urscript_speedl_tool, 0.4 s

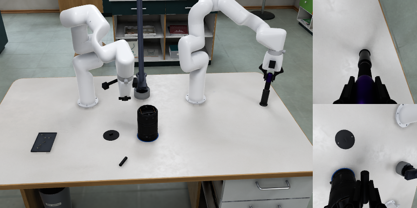R -151 875 1382, -9 93 35, -11 -36 92, 13. L 652 928 1674, 0 100 0, 93 0 -37, 35. Camera 1119, 0 56 83, 100 0 0

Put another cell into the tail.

speedl(in_tool([-0.190, -0.029, -0.018, -0.09, 0.01, -0.19]), a=5) # right
rq_move(255) # right
speedl(in_tool([0.000, 0.000, 0.000, 0.00, 0.00, 0.00]), a=5) # left
rq_move(255) # left
